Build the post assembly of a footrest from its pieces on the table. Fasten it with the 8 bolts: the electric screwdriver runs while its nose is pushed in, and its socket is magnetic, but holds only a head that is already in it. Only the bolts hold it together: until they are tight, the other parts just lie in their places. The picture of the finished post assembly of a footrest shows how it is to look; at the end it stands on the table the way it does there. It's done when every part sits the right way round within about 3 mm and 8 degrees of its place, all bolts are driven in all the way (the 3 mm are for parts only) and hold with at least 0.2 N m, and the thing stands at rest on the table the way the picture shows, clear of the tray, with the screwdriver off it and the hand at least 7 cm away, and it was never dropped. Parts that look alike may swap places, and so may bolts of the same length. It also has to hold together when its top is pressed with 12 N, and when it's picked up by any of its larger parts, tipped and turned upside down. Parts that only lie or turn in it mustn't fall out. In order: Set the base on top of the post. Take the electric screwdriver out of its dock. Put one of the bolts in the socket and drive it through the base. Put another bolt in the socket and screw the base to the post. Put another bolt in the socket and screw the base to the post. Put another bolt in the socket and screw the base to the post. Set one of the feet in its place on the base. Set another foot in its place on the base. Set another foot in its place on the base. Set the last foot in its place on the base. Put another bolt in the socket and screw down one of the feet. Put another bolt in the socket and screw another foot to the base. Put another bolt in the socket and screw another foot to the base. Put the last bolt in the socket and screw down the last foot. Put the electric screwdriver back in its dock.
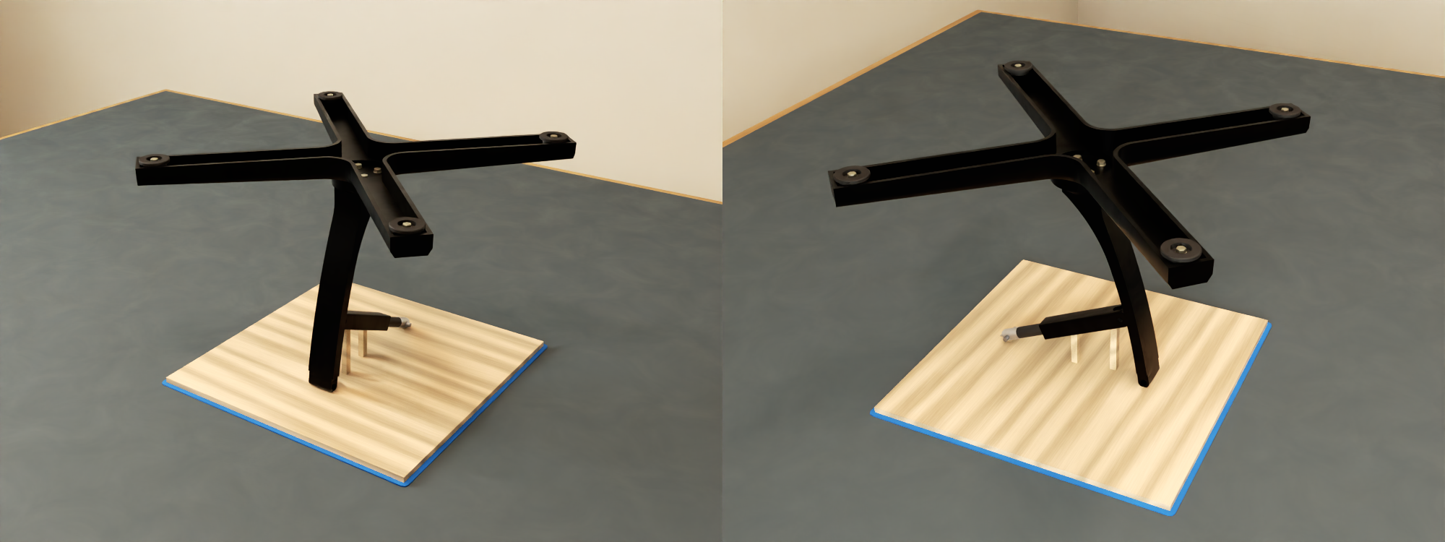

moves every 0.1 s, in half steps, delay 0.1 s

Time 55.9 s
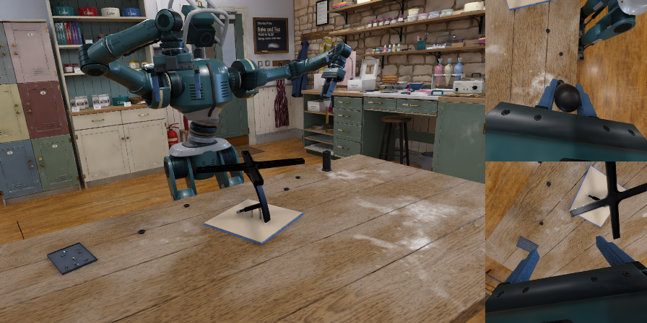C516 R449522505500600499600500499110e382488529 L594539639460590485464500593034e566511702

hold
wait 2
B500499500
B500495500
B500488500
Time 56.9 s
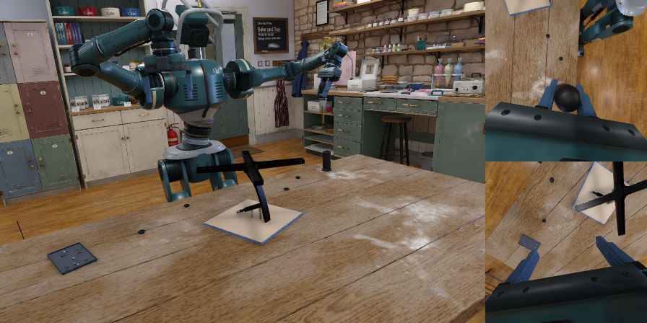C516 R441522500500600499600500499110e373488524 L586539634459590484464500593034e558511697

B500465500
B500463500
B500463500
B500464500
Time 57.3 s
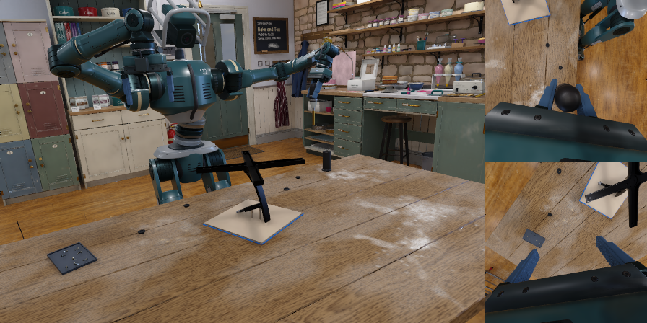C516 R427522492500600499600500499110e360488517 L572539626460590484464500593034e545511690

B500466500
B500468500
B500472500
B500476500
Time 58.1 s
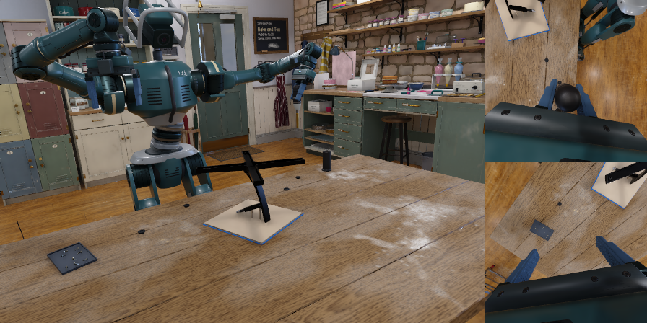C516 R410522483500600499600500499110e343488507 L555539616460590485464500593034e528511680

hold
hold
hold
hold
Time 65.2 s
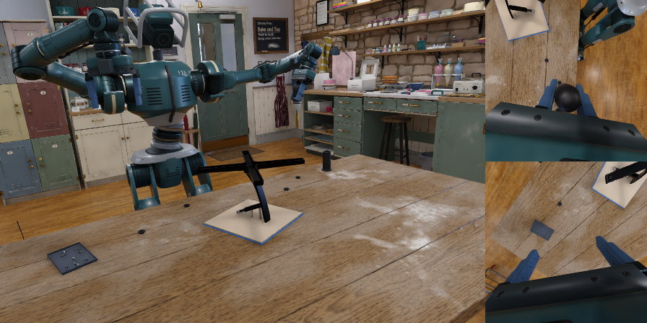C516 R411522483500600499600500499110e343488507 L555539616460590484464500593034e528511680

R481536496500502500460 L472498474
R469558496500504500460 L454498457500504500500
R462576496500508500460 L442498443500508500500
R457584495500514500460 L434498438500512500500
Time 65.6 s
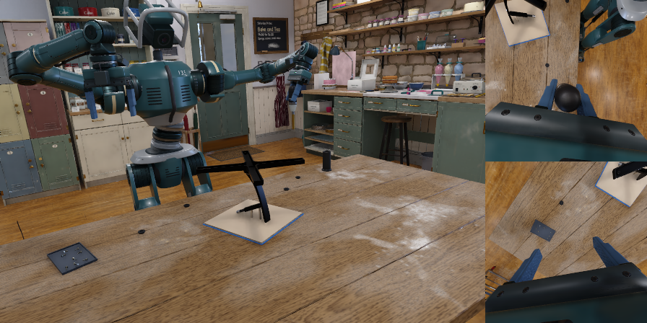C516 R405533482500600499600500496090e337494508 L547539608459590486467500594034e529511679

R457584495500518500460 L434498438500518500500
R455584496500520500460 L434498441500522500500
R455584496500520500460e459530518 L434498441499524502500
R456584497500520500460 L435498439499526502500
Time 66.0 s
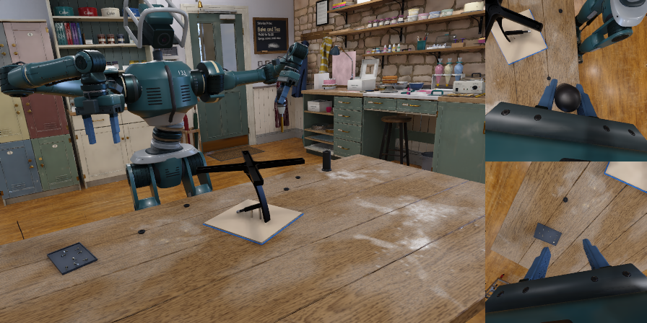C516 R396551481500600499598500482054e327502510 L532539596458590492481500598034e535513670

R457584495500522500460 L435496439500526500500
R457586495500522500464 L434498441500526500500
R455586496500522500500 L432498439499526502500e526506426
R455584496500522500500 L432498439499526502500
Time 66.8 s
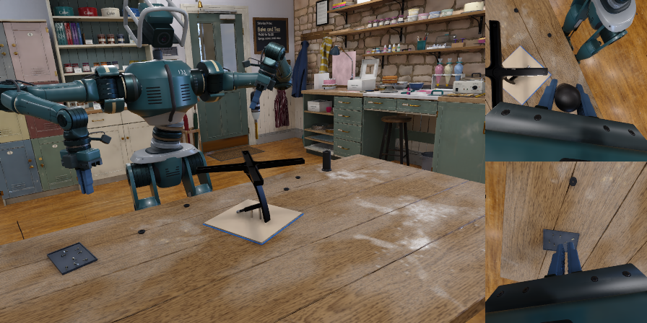C516 R378587480499600500588501453008e317512517 L504539570458590509519499598034e544517635

R458582493498522499500 L433498442499526502500e494500402
R456586494500522500500e489530509 L435500439500524500500
R458580493498520499500 L435496436497524501500e483488401
R456586497500522500500e499524502 L432500439500526500500e477478407
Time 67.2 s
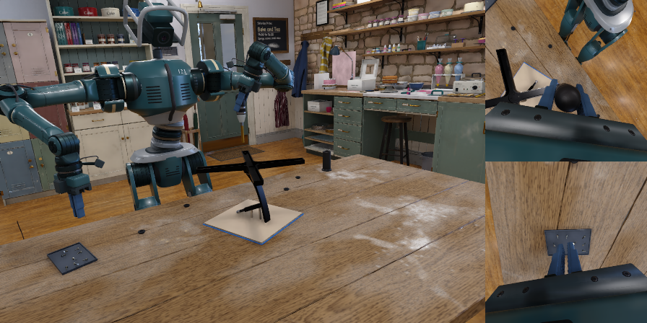C516 R369605479499600500580500440008e315518518 L489540558460590517537499593034e542518613

R459578496500520500500 L435494439498526499500
R465574495498518499500 L435496439497526501500e462478411
R471566500500514500500e510518492 L435502439499524502500e457472417
R482544498500510500500 L436498437500524500500
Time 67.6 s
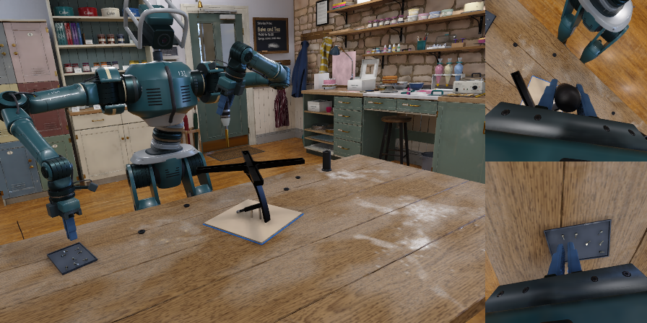C516 R361621478499600500571501430008e316522518 L475539545463590524553499584034e534512594

R494524498 L437496440498524499500
R496518502 L439500444500524500500e441476426
R500508500e504502498 L446498451499522502500e446466444
R503504499 L462498464499516502500
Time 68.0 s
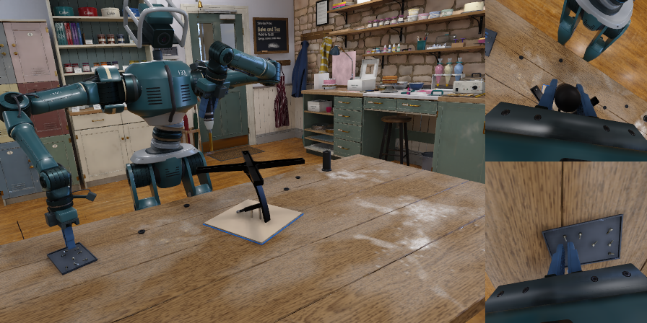C516 R361624478500600500570500428008e319521516 L462539533468590530567499574034e522506579

L477500480498508499500
L491496492
hold
hold
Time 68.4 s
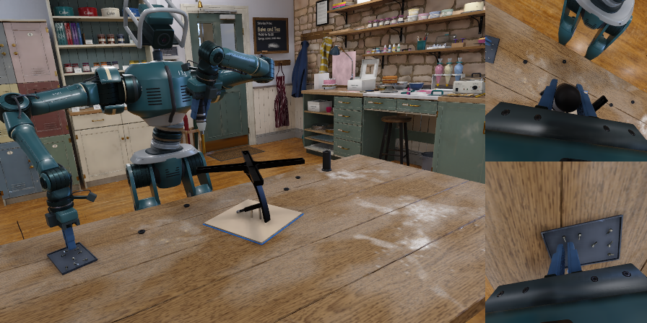C516 R361624478499600500570500428008e318522516 L459539530470590530570500572034e519505576

hold
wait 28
R500502500500498500500
R503502502500494500500
R505504503500492500500
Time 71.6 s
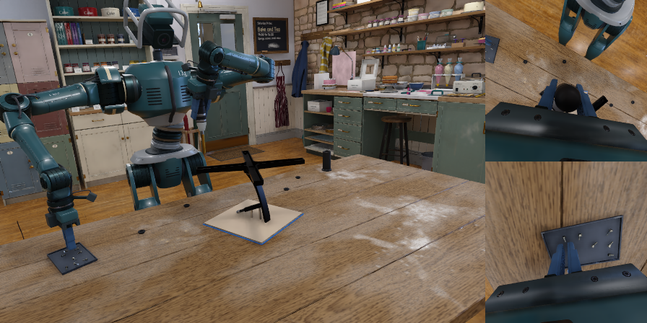C516 R361625478499600500571500429008e318522516 L459539530470590530570500572034e519505576

R505508503500492500500
R503510502
R500510500
R500508500
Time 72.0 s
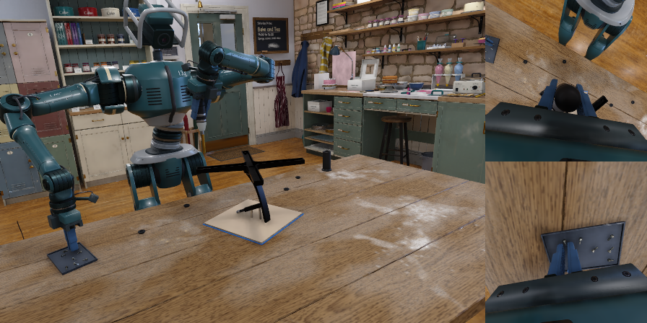C516 R362627478499600500573500432008e319523515 L460539530470590530570500572034e519505576

R500506500
R500504500
R500504500
R500504500
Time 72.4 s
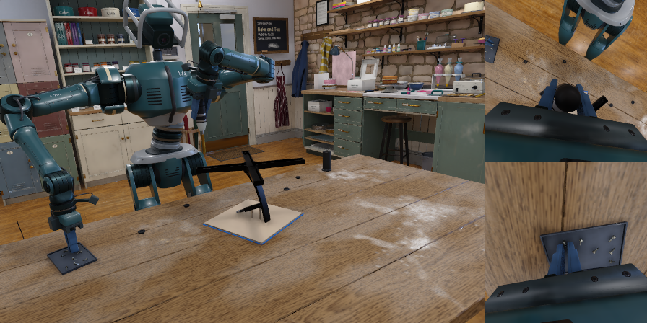C516 R362628478499600500573500432008e320523515 L460539530470590530570500572034e519505576

R500504500
hold
R500504500500500500493
hold
hold
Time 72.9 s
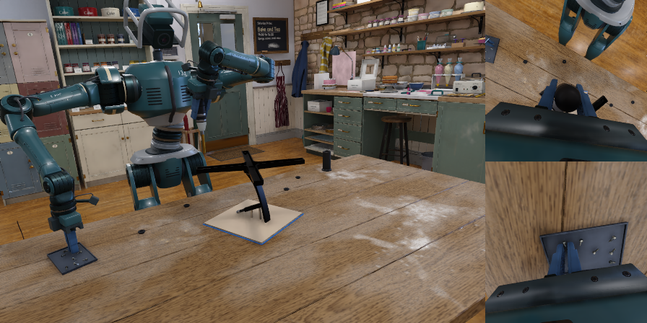C516 R362628478499600500573500432004e320523515 L460539531470590530570500572034e519505576

hold
hold
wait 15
R500500500
R502494501 L497498498
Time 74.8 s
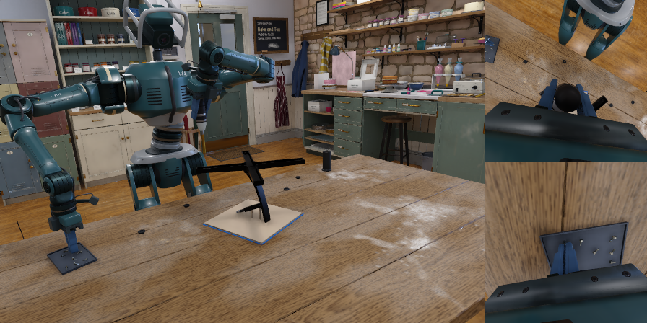C516 R362628478499600500573500432002e320523515 L460539531470590530570500572034e519505576

R505482503502500497500 L492498494500502500500
R514460507507502490500 L486496493500504500500
R527444514514504483500 L481496489500506500500
R541432521522504474500 L474494485500506500500
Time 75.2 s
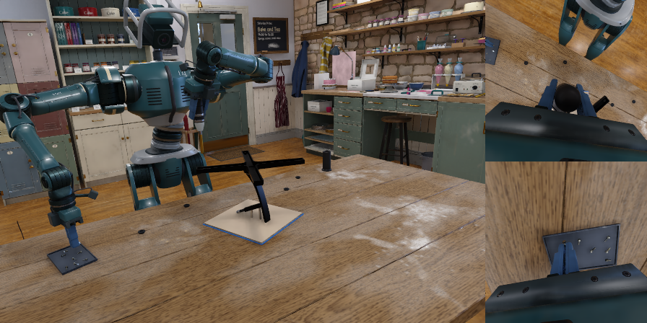C516 R365621480506600504572499431002e317521517 L457539529470590531572500570034e516505573

R551432528527504470500 L466494482500506500500
R564438534529506469500 L461494479499508502500
R571446538529506469500 L460494477499508502500
R578452541529506469500 L460494477500508500500
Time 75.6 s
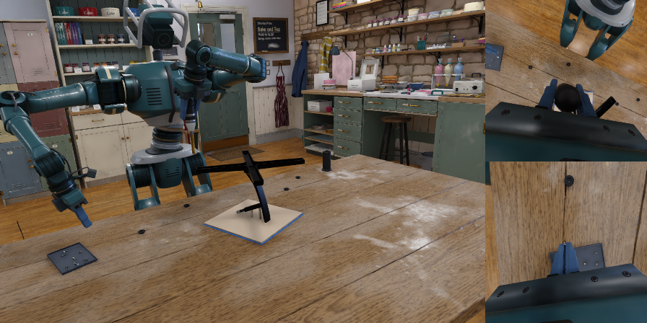C516 R377608487528593523569497428002e315520519 L449538525471590532575500566034e508504568

R581454541527506468500 L459492479500510500500e454478476
R583456542528506466500 L459492479500510500500
R581456541528506466500 L460492477500508500500e450478481
R583454542529506469500 L461496479500508500500
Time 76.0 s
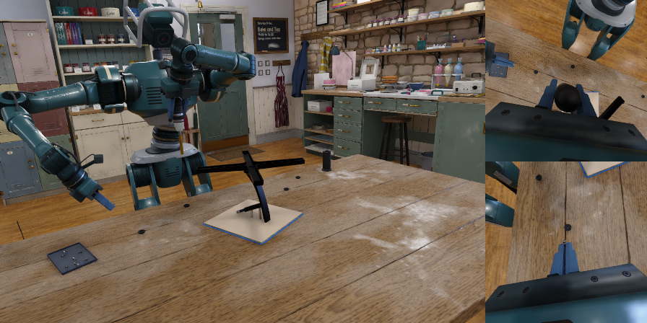C516 R395598495550578539565496424002e317521517 L440537520474590535580500561034e498500563

R582450539529506469500 L461494479500508500500
R582450539527506468500e519508486 L465498481500508500500
R581450538527506468500 L469502481
R579450540527506468500 L474504485497504501500
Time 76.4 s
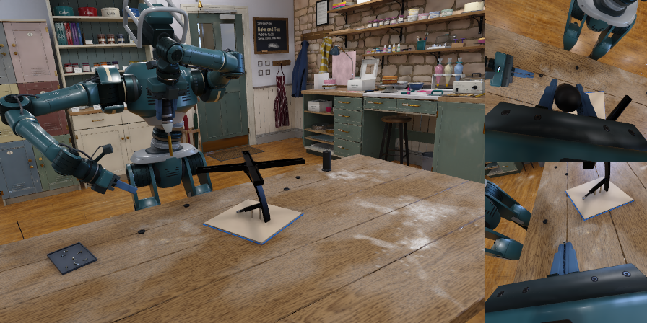C516 R412588503567556549561497421002e321523514 L433536516476590536583500556034e488499559

R578452539529506469500 L481504489
R575452536529506469500 L486504493
R566458531524506473500 L490504493
R549468524517504478500 L493504495
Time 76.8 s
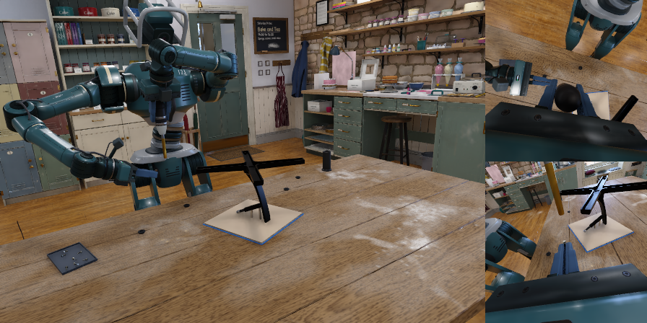C516 R427578511578530555558500418002e325529512 L430537514476590535583501555034e484499558

R531480514512502486500
R514492507505502493500
R503498502 L500498500
hold
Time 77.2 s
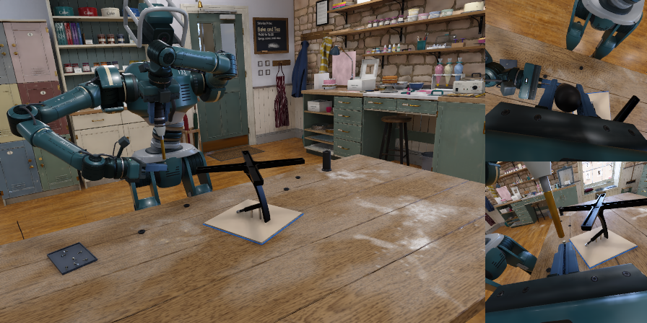C516 R431576513581522555556500417002e327531512 L429538514476590535583501555034e483500558

hold
hold
hold
R500500500
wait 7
L500500500
L500504500
L501508498
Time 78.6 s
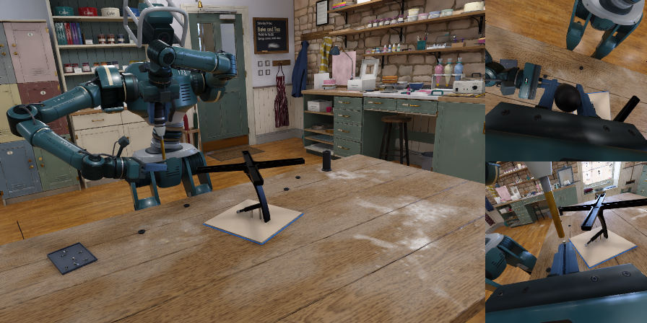C516 R431576513580522555556500417002e327531512 L429538514476590535583501555034e483500558

L501510498
L500510500
L500508500
L500506500
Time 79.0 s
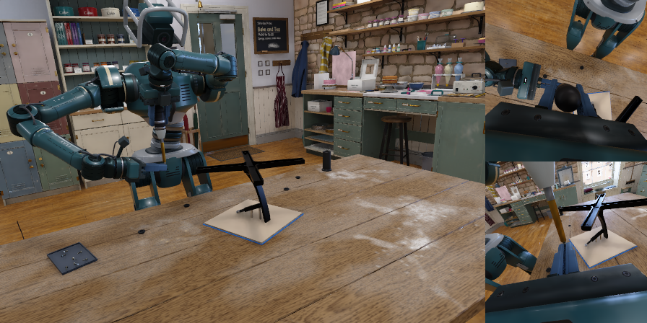C516 R431576513580522555556500417002e327531512 L429541514476590535583501555034e484501558

hold
R500498500 L500502500
L500502500
L500504500
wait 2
L500502500
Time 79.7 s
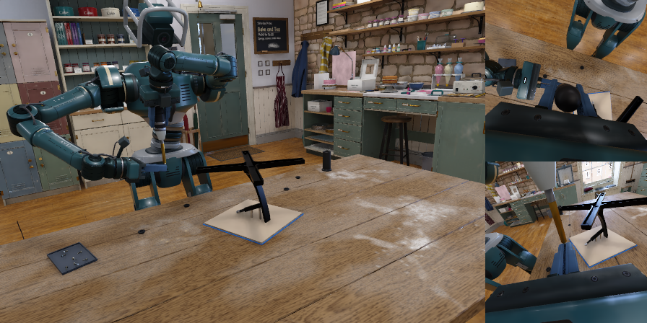C516 R431576513580523555556500417002e327531512 L429541513476590535583501555034e484501558

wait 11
L499500502
hold
L499500504
L499500504502500501500
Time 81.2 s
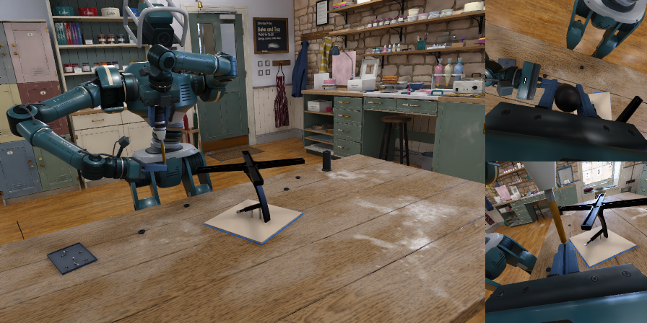C516 R431576513580523555556500417002e327531512 L429541514476590535583501555034e484501558

L500500500
L499500497502496501500
L497500498502476501500
L495500497500456500500
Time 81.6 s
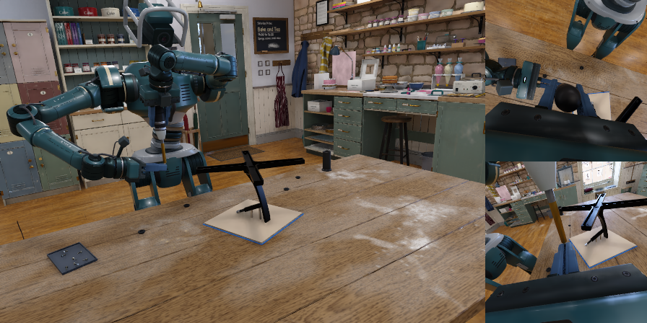C516 R431576513580522555557500418002e327531512 L429541513474590534579500561034e485501558

L495500497500446500500
L496500495500446500500
L496498495501444503500
L498498496502446501500
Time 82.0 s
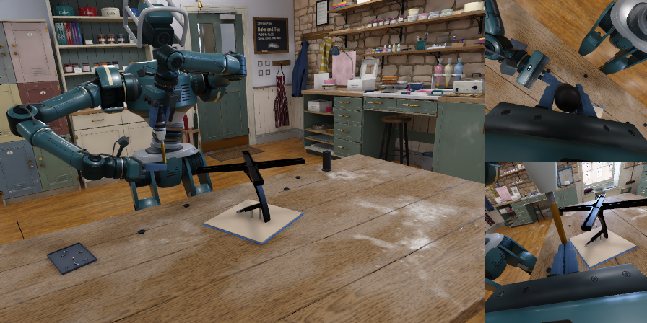C516 R431575513580522555556500417001e327531512 L429541512463590521550500587034e494501561

L498498496502446501500
L499498494502446501500
L499498494502446501500
L499498494502446501500
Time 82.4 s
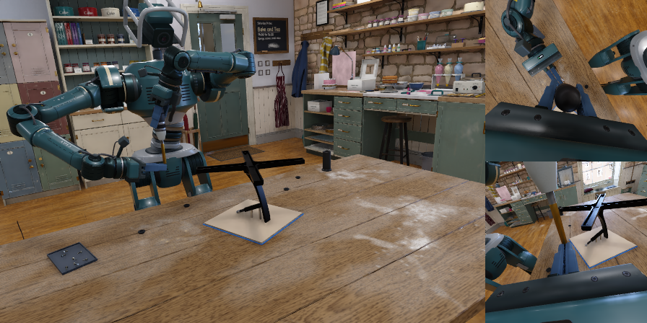C516 R431576513580522555557500418001e327531512 L429541511457590506513500599034e502498565

L499498494502444501500
L501498496502444501500
L502498494503446499500
L502498494503452499500
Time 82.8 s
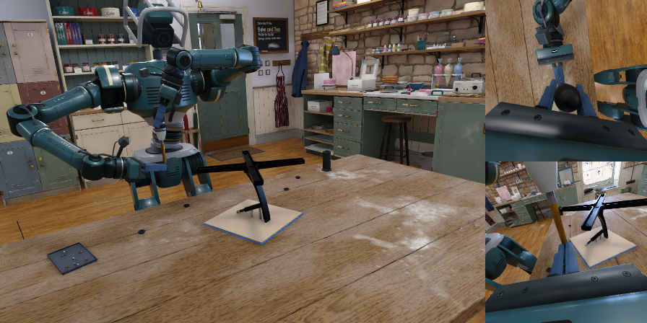C516 R431575513580522555557500418001e327531512 L430541510458590489473499596034e506493569

L501498498500470500500
L500500500500488500500
hold
hold
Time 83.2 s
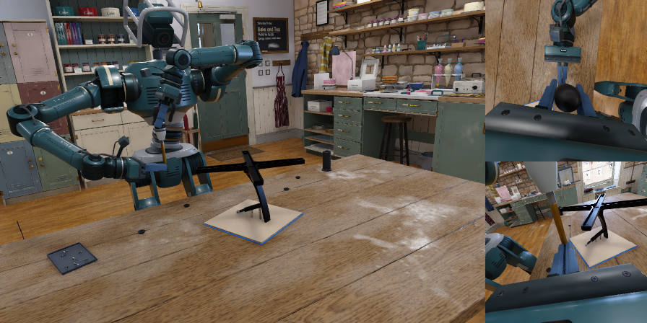C516 R431576513580522555557500417002e327531512 L430541510460590484460499592034e506491570

hold
hold
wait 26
R500500500500500500514
R500500500500500500507
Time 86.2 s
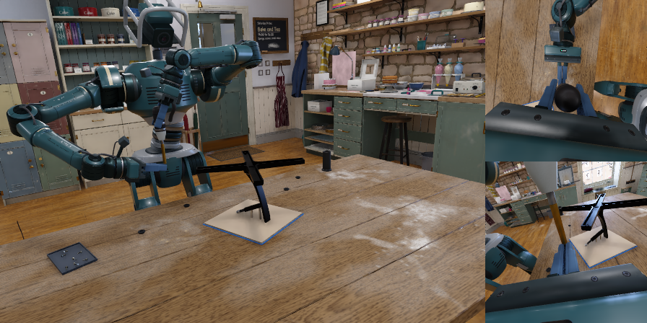C516 R431576513580522555556500417006e327531512 L430541510460590484460499592034e506491570

hold
hold
R498500499 L502496501
R492502494 L509492501
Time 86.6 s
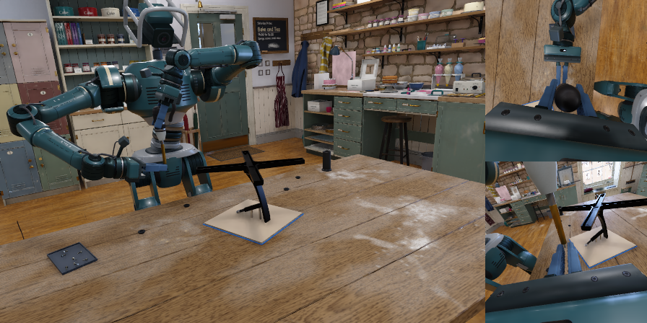C516 R431576513580522555557500418008e327531512 L430542510460590484460499592034e506491570

R482504488499500502500e494490501 L523490501
R464512475495500507500 L548488504
R447522464491500513500 L572490505
R436536459483500525500 L589492505
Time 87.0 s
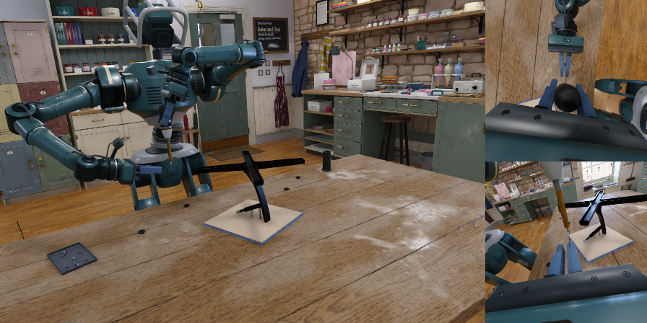C516 R424578508579528554556500417008e324528513 L439540510460590484460499592034e512491574

R432544458477502533500 L596496505
R427548458475502536500 L599498507
R426550457474502538500 L599500507
R427550455474502538500 L602500507
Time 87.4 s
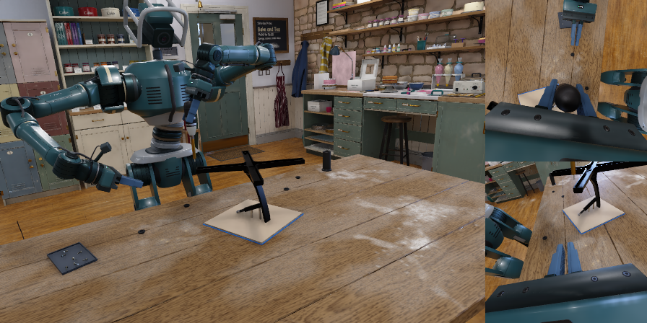C516 R409588499569555546555500417008e320524515 L459539511460590484460499592034e523494583

R427550455476502539500 L602500507
R424550455476502539500 L603500505
R426548457476500539500e493482503 L602500507
R424546455473502540500 L602500507
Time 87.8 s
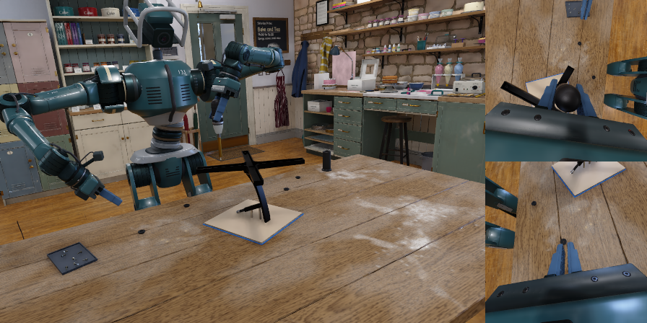C516 R394598490551579534554501416008e317520517 L481540512460590484460499592034e530497592

R426544457473502540500 L599498507500498500500
R423544457476502539500 L590502506
R426546457476502539500 L574510505
R431552460476502539500 L548522504
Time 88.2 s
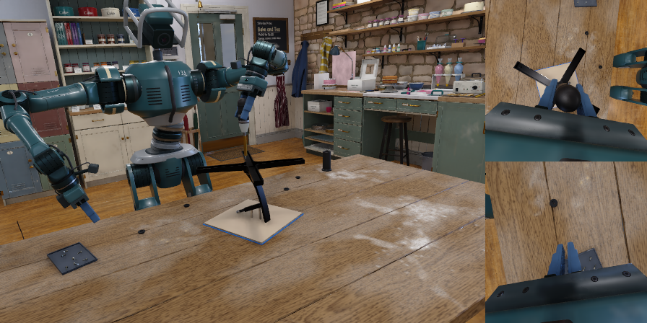C516 R378607480527595517553500415008e317519517 L500541514460590483459499591034e534500597

R437558464476500539500 L525530502
R448562470479500534500 L509528501
R461558476482502526500e528506480 L502522501
R477542484489502517500 L500514500
